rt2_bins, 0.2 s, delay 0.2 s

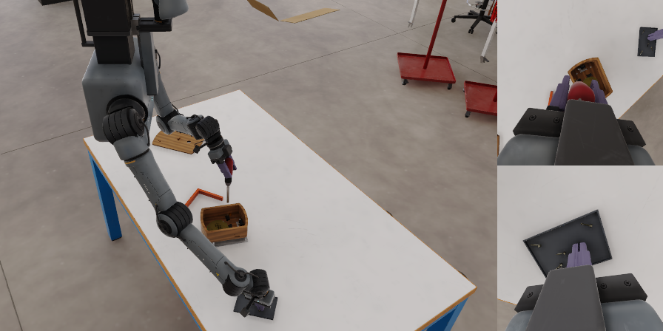R 476 -486 778, 11 21 -97, 89 -46 0, 2. L 378 -53 1054, 41 -19 -89, -43 -90 -1, 39. Base. Camera 326 -1477 2277, 7 76 -64, 100 -7 3

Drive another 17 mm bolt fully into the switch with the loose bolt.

0 128 128 130 128 128 128 255 128 128 128 128 128 128 254 128 128 128
